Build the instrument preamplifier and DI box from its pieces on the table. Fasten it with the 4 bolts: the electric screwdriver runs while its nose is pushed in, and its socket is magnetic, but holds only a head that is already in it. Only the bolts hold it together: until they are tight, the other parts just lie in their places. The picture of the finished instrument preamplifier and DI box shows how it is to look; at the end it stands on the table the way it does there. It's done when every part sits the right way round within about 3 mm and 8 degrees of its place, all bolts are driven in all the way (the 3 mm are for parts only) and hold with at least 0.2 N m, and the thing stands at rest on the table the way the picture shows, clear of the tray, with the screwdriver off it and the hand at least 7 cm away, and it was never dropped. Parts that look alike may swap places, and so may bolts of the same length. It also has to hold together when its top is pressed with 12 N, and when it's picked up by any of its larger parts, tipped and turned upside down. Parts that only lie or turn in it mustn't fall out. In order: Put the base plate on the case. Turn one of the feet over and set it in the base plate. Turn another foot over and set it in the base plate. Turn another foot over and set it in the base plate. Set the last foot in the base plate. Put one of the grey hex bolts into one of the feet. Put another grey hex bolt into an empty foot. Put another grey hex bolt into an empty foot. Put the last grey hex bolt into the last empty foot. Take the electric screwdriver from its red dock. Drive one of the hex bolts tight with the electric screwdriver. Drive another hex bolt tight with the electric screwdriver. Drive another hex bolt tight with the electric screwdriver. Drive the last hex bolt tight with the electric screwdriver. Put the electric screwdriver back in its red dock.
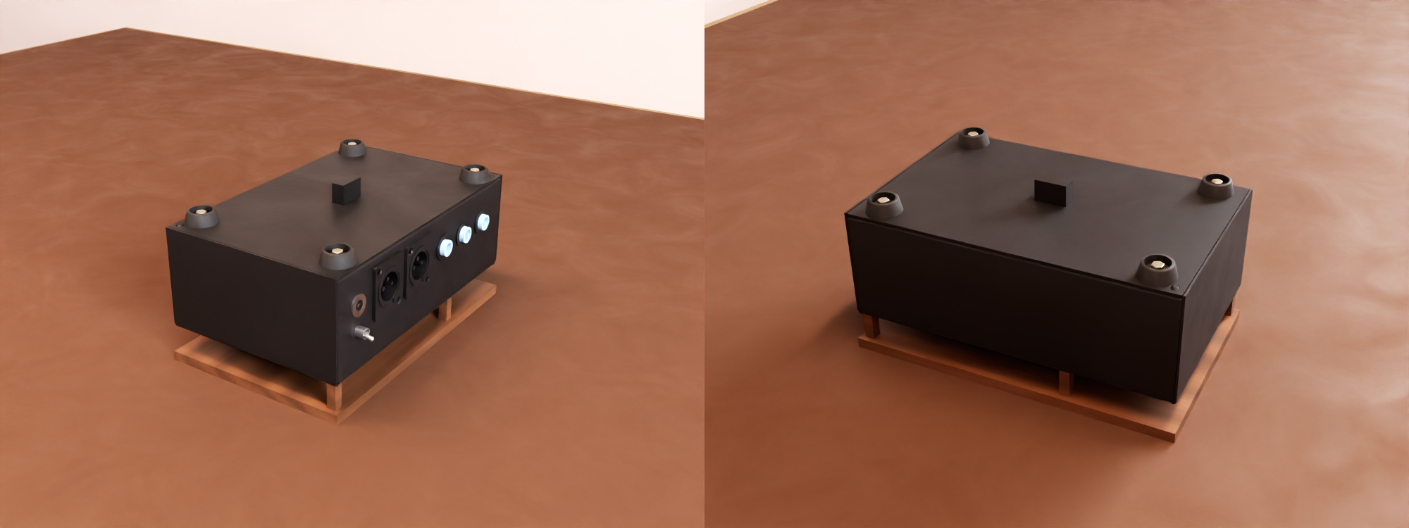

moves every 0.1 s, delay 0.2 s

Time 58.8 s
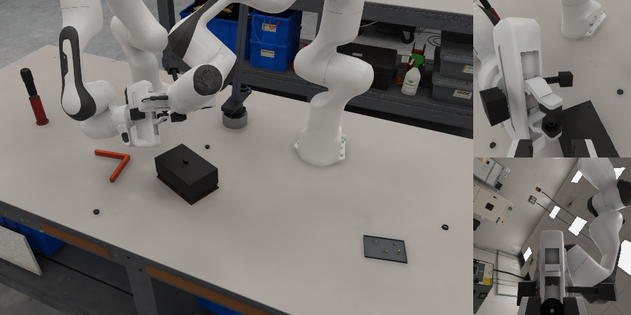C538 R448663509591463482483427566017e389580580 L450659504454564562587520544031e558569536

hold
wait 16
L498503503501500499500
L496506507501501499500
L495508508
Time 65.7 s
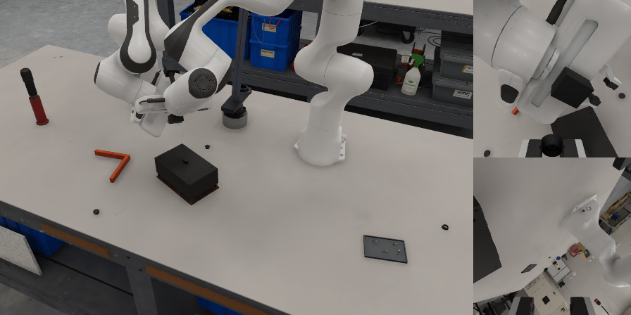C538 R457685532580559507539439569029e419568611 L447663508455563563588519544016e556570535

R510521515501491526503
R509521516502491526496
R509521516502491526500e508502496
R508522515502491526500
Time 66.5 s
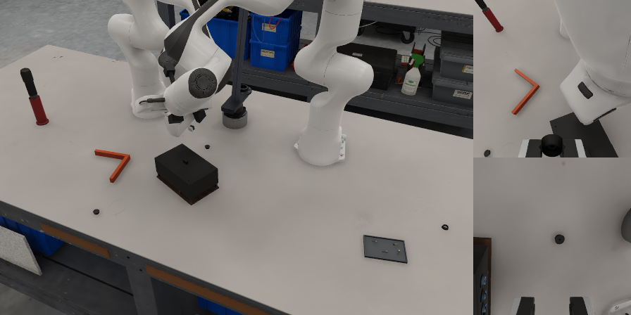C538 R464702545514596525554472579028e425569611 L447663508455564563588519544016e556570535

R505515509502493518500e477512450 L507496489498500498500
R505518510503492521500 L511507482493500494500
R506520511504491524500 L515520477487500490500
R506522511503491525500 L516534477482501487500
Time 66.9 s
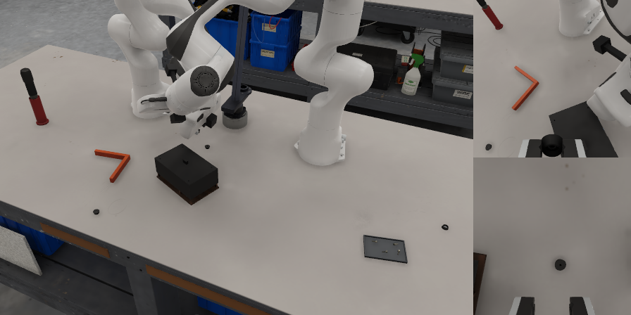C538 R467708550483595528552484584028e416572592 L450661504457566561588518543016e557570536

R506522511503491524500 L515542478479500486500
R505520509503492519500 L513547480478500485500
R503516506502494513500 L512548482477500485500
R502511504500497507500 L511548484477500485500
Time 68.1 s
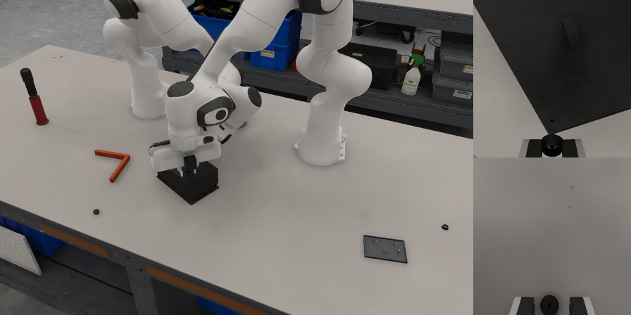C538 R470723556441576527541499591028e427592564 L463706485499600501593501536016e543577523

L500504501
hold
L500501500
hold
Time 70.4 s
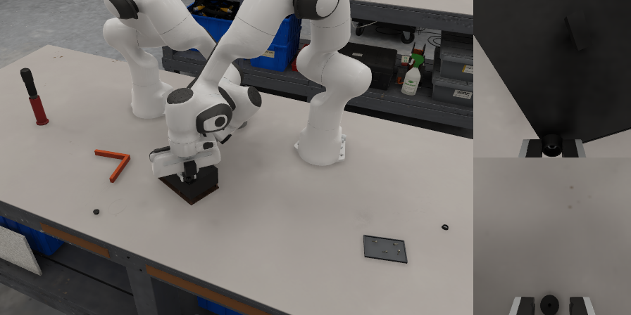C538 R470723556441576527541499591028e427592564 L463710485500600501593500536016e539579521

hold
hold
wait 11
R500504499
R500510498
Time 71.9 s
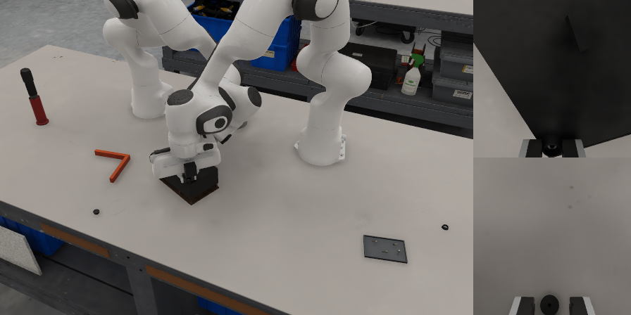C538 R470723556441576527541499591028e427592564 L463711484500600501593500536016e539580520

R499513498
R500513499
R501510500500499500500
R500507500
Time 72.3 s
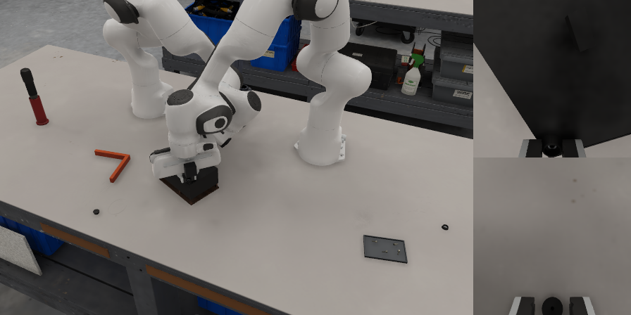C538 R470727555441576527541499591028e427594561 L463711484500600501593500536016e539580520

R500503499
hold
hold
R500500500500500500472
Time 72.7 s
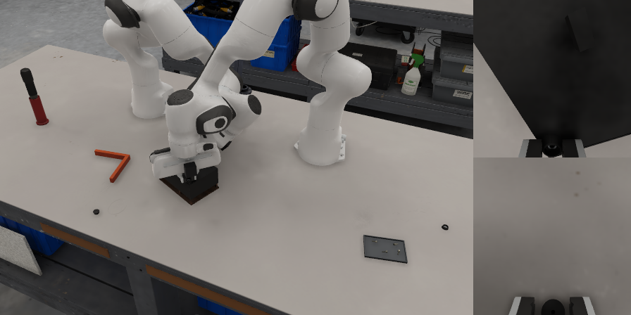C538 R470730555441576527541499591028e428597560 L463711484500600501593500536016e539580520

hold
hold
hold
hold
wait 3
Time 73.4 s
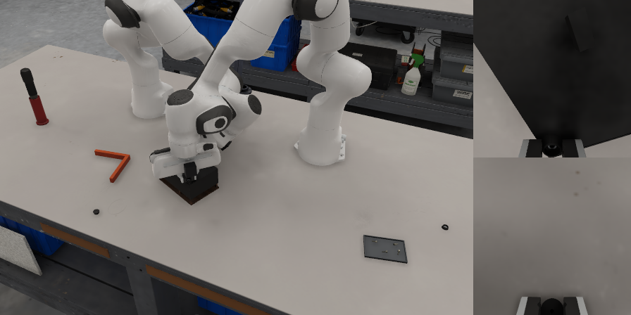C538 R470730555441576527541499591018e428597560 L463711484500600501593500536016e539580520

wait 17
L500501500500500500515
L500501500500500500511
hold
hold
R500498500 L500497500
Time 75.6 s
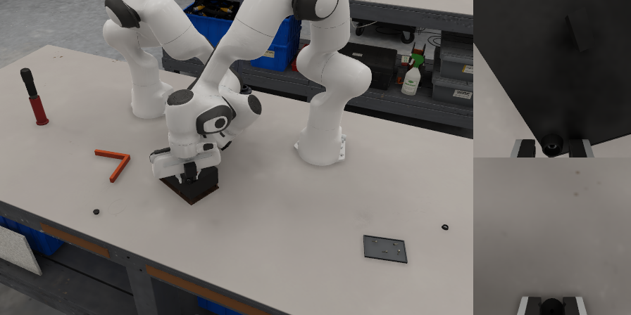C538 R470730555441576527541499591017e428597560 L463711485500600501593500536027e539580520

R500491500 L500490500500500501500
R499482498499501498500 L499482501502502503500
R497471493495503492500 L498474503508506508500
R494466489491506487500 L497470504514509514505
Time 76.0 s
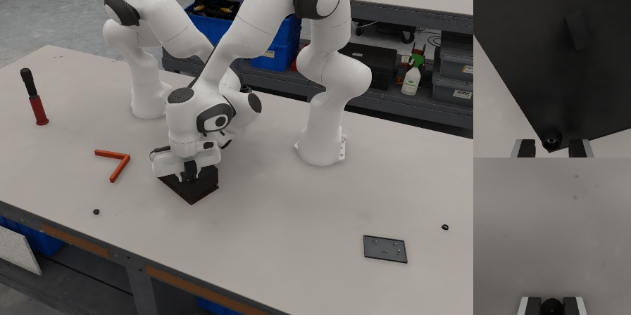C538 R470727555441576527541499591017e428596560 L463709485498600501593501536027e540579521

R492465485488508483500 L496470505517511517500
R491467484487509480500 L496473506518512517500
R492468483486510479500 L495474507518512518500
R492470482486510479500 L495474506518511519500
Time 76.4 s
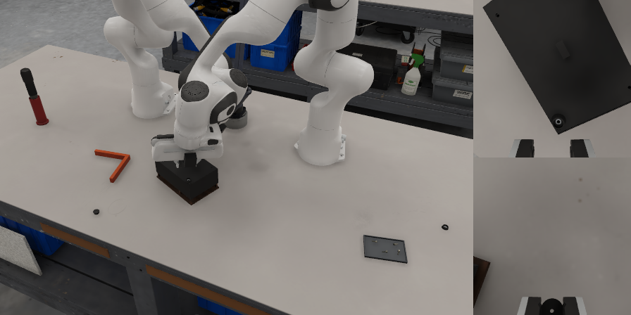C538 R468713550460590519548503587017e420580576 L462697487481596522596514524032e548575524

R491471481487509479500 L495474506517510519500
R490471480487509480500e516494567 L496475505516510519500
R491469479487509479500 L496475506515510520500
R491469479487509478500 L496474506515509521503
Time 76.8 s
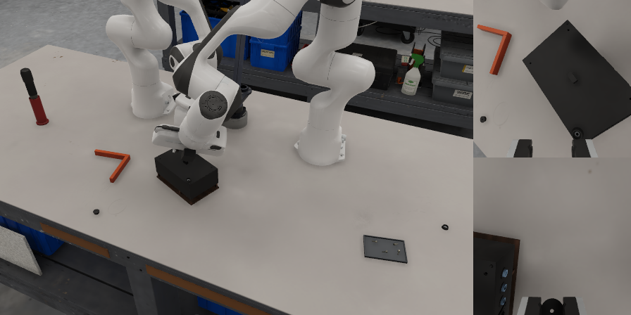C538 R464700542491600503561503579017e424569609 L459687490463580547593535514032e552573525

R490469479488509477500 L495473506516508522500
R490470478490510476500 L495473505516507523496
R490471476492509476500 L495473506515507524500
R489472475493508475500 L494473507514506524500
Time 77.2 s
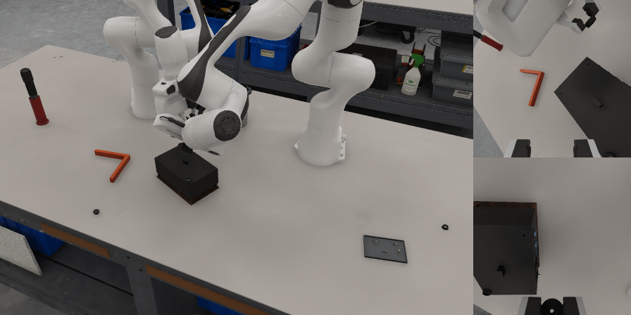C538 R460687533523596484570495571017e422568626 L457676493449554567579560512035e555573522

R488472474493508475500 L494473508514504524506
R487473474494508474500 L493475509513503523500
R487474474495507474500 L491483512510503517500
R487475473495506475500 L490492514506502510500
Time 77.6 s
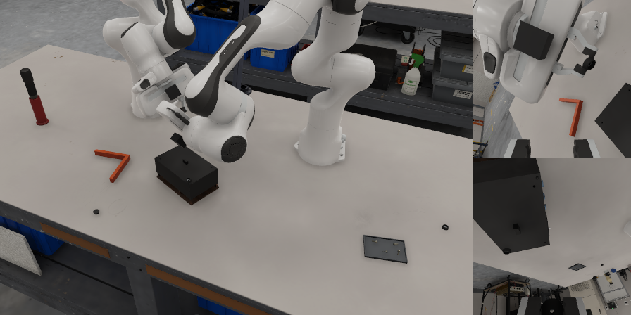C538 R455675523553580470573476564017e414568628 L454664497441521578556581520035e555575517

R488480477495505479500 L491498513503501505500
R490485482496504483500 L494500509
R493490488498502488500 L496501506
R495492491499501492500 L497500504
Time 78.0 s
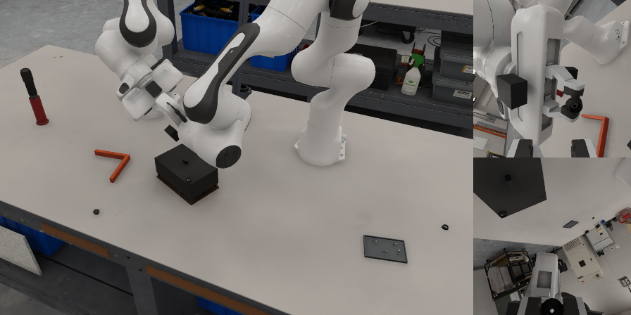C538 R450666513572556460567457560017e410567625 L450661502442508581545586524031e554577514

R497495495499501495500
R498498497499501497500
hold
hold
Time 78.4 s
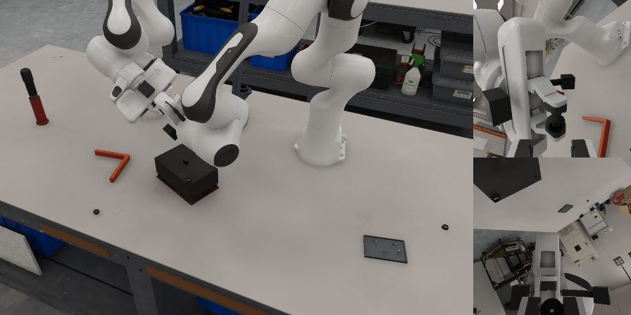C538 R448663509577547457563451560017e409567623 L450661503442508581545586524031e554577514

hold
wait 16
L498501504
L495502508500502499500
L494502510
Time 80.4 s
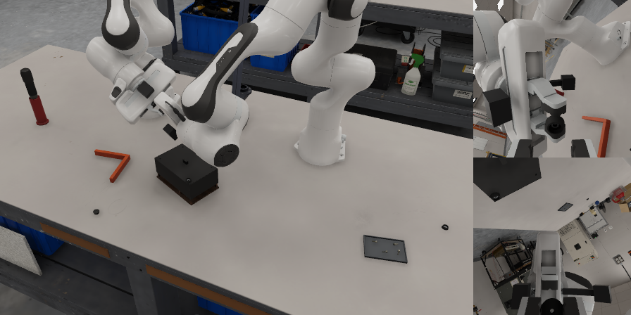C538 R448663509577546457563450560017e409567623 L449661503441508581545586524031e554577514

L495502508
L496501506
L497501505
hold
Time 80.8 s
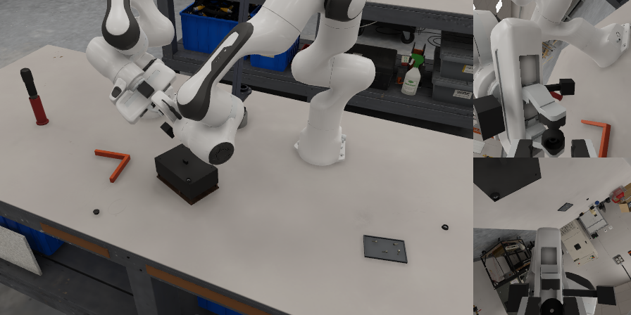C538 R448663509577546457563450560017e409567623 L447662507443508582546586524031e553577514

hold
L500500500500500500469
hold
hold
hold
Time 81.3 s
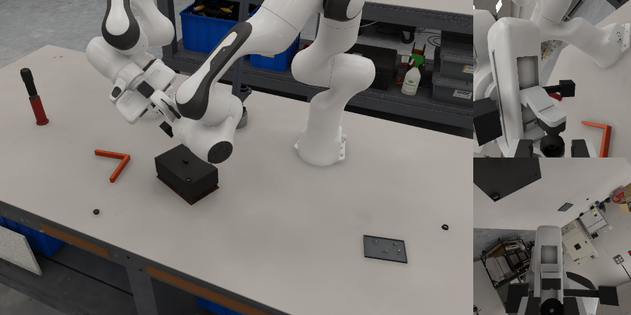C538 R448663509577546457563450560017e409567623 L447662508443508582546586524031e552577514

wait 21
R500499500500500500515
R500499500500500500512
hold
hold
hold
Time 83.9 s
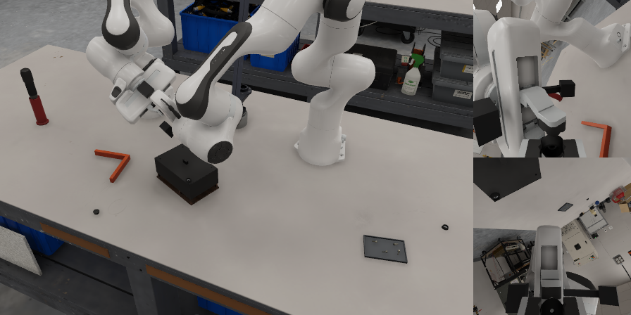C538 R448663509577546457563450560017e409567623 L447662508443508582546585524017e552577514

hold
R499500500 L500500499
R494498503 L504499495
R488495506501501500500 L509500489499500499500
R479496502508504497500 L517507487492500495500
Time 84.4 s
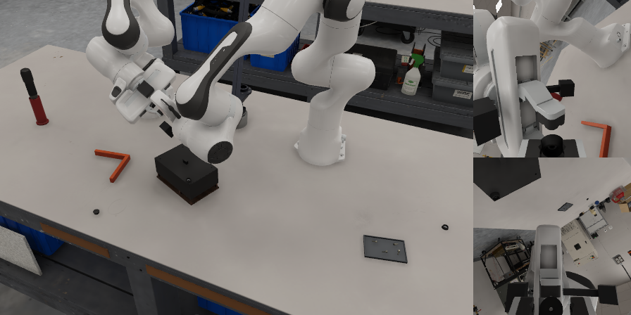C538 R448663509577546457563450560029e409567623 L447662508443508582546585524017e552577514

R473502495515508495500 L523515490484501489500
R471509487520511493500 L524520495479501486500
R474513483522513492500 L522523498478500484500
R476516481523513492500 L521525500477500484500
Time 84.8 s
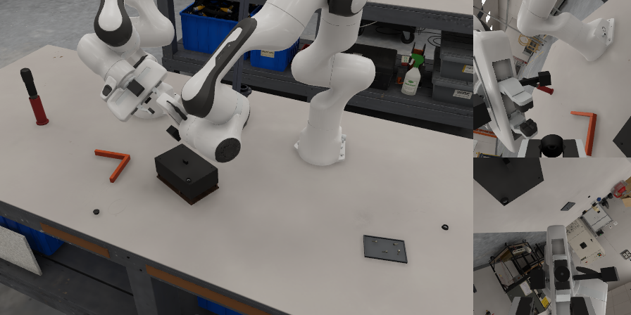C538 R440662510577548457564442550029e408567625 L453665504444521580553584514017e555575518

R478517481522513493500 L520526501476500484500
R478519481522514493500 L519527501476500484500
R479519481522515493500 L518527500477500483500
R480520482521515493500 L518528499477500483500
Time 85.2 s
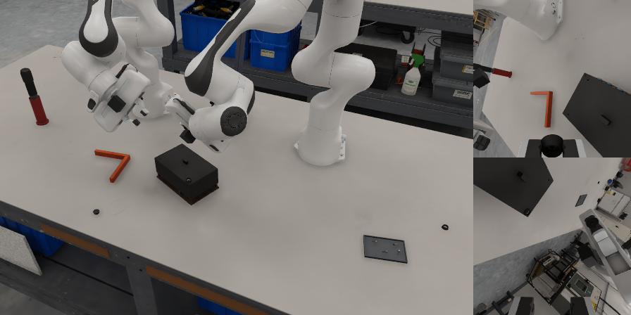C538 R429669502575553460563423515029e408567613 L463675503453557568570570489017e557570531

R481520483521515493503 L517528499476501484500
R481522484521515494500 L517528498476500484500
R482522484521515494500 L516528498476500484500
R482523485520515494496 L515529498477500485500
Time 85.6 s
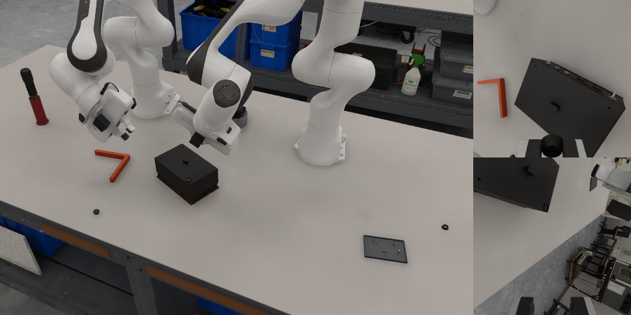C538 R421677495572558462552419475029e407569600 L471687502471585544584545470017e558569539

R483523485519515494500 L514529499478501486500
R484523485518516495500 L511526500482501488500
R484524485519517495500 L508522500486500492500
R484525486519517495500 L505518501492500496500
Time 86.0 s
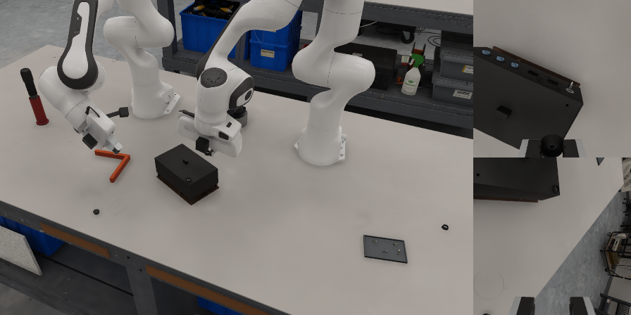C538 R413686488569563464535427441028e405574588 L477699500492599514591513460017e556570538

R484526486519518495500 L502513501
R485526486519518495500 L500508500
R485527487519518495500 L499505500500500500500
R485528487519518495500 L499503500
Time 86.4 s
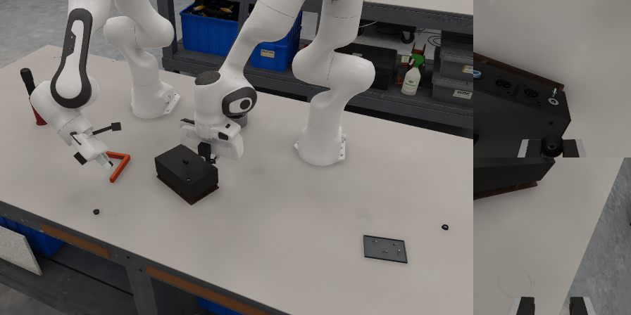C538 R407697482565567466512446416028e404579577 L480706500500600501591500459017e553571532

R485527487519518496500
R485527487519518496500
R485528487518518496500
R488527490516516496500
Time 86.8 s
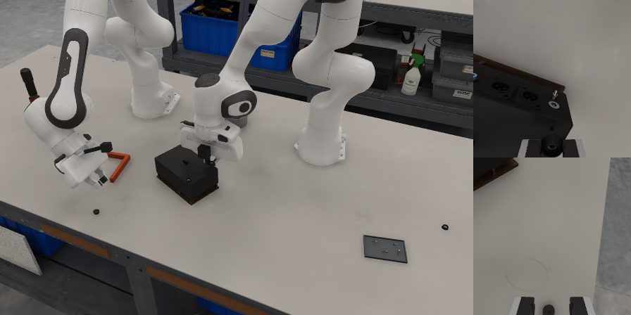C538 R400708476562572469484473405028e403587566 L479708500500600501591500459017e552572530

R492522493511512497500
R495516495506507499500
R497512498
R499507500
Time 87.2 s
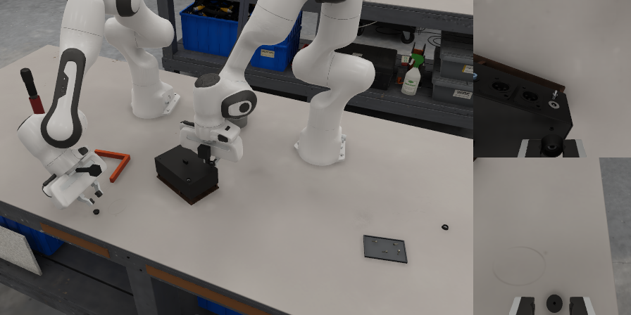C538 R395719471560575473461497408028e402596558 L479708500500600501591500459017e552572530

R500505500
hold
R500501500
hold
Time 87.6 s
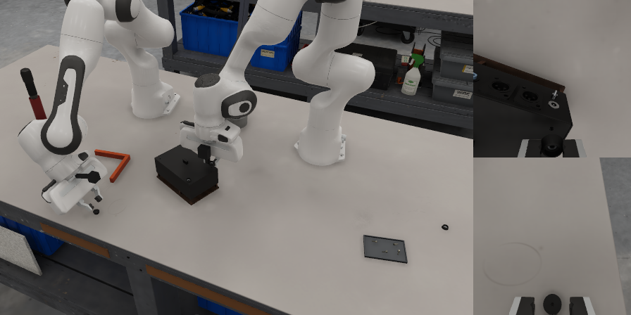C538 R395723471559576473459499409028e401598556 L479708500500600501591500459017e552572530

hold
R500500500
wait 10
L500503500
L500507500
L500508500
L500507500
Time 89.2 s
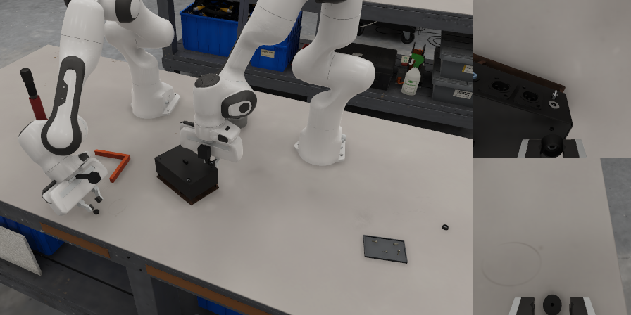C538 R395723471559576473459499409028e401598556 L479708500500600501591500459017e552572529

L499505500
L500504500
L500502500
hold
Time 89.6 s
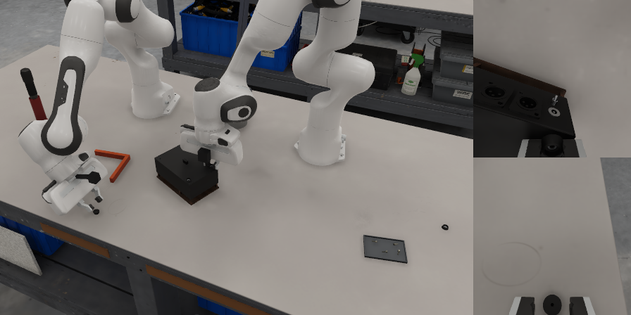C538 R395723471559576473459499409028e401598556 L479711500500600501591500459017e551573526

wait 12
R500503500
R500509500
R500513500
R500513500
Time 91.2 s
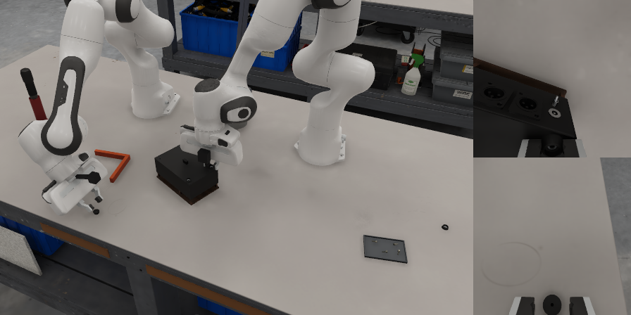C538 R395723471559576473459499409028e401599555 L479712500500600501591500459017e550573526

R500510500
R500507500
R500504500
hold
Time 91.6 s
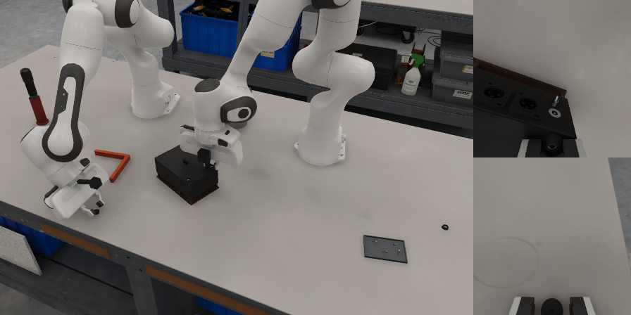C538 R395728471559576473459499409028e401602553 L479712500500600501591500459017e550573526

hold
R500500500500500500472
hold
hold
hold
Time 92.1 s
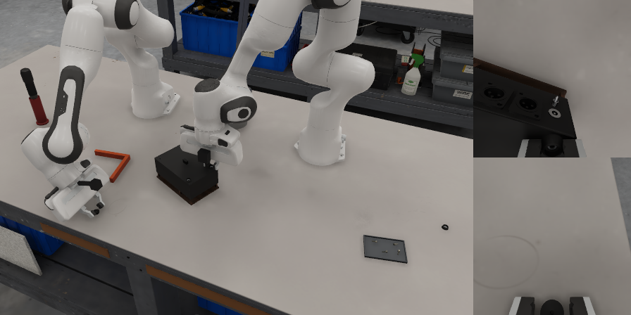C538 R395729471559576473459499409028e401603553 L479712500500600501591500459017e550573526

hold
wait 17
L500501500500500500515
L500501500500500500510
hold
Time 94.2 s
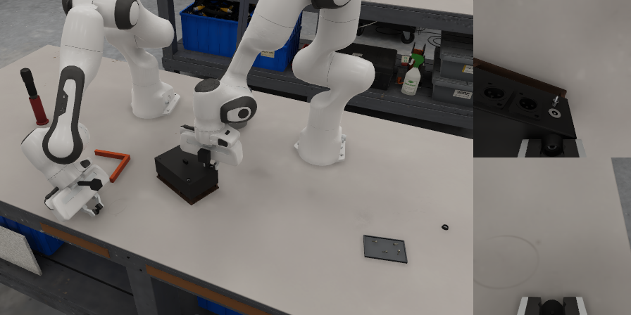C538 R395730471559576473459499409017e401603553 L479712500500600501591500459017e550573526

L500500500
R500496500 L500495500
R500488500 L500488500
R503478502496497499500 L497477500503497501500
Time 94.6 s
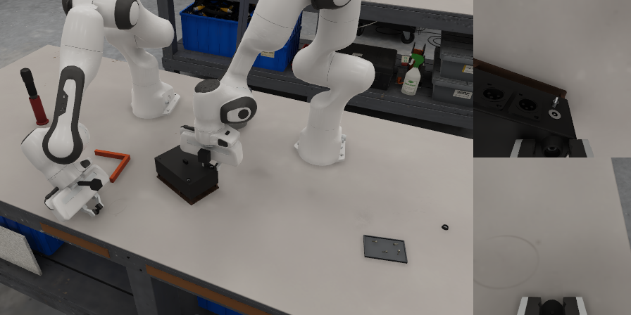C538 R395729471559576473459499409017e401603553 L479712500500600501591500459027e550574525

R508471505490492497500 L492467500508492504500
R513468508484488496500e499479518 L487459499513487506500
R515468510481486495500 L484457500516484508505
R517471511479485495500 L482456502518482508503e509496527
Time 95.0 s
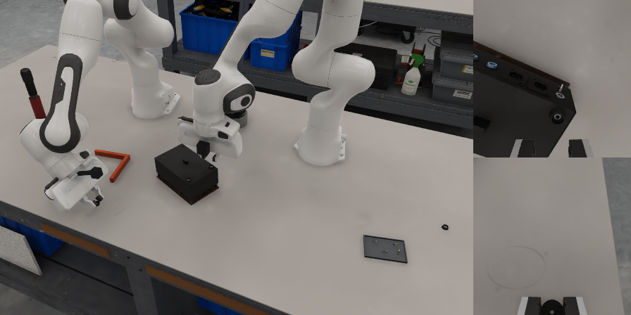C538 R397720472563572470466490406017e400597557 L477701500496600508594507467027e554571534

R516472511479485494500 L481455502520482508500
R518473512479485494500 L480456500521483507500
R516473512479485495500 L479457499521483506500
R517473512478485495500 L478458499522484505500
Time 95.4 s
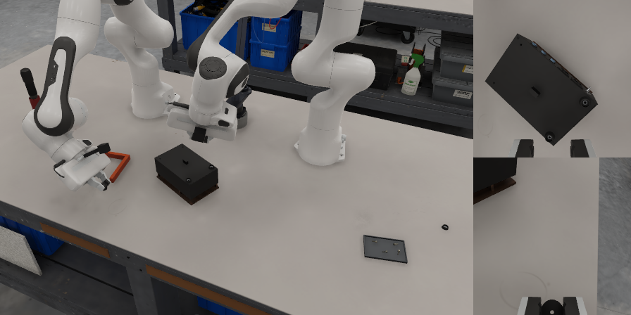C538 R404707477575557465485463408017e399589564 L470683501479593530597523496030e558569546

R517473512477486494500 L477458498523484504500
R517474513477487494500 L476460498524485503500
R518475513477488494500 L473463498524487502500
R519475513476489495500 L475474501519490502500
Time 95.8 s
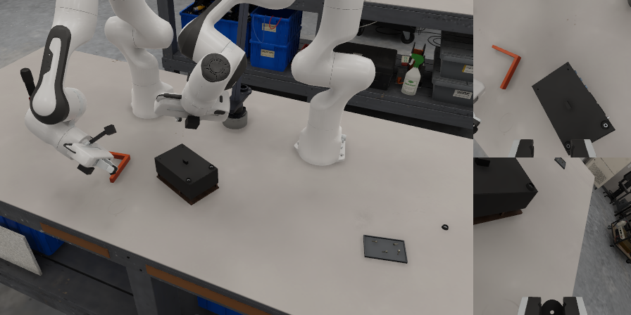C538 R411696482585540466500435424017e397585570 L461665501464579550593526527030e560568545

R519476514476491495500 L480490505512493501500
R520475514475492494500 L486501509507497501500
R520477514475493494500 L492506507
R520478514474494494500 L496505505
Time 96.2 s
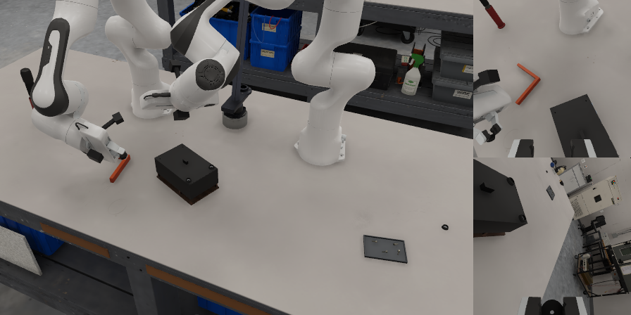C538 R419686488592522468504412453017e397581575 L451657502455565561588519544030e558569539

R521479515474495494500 L498503504
R521480516475497494500 L499502502
R521481517475498494500
R522482517474499493500
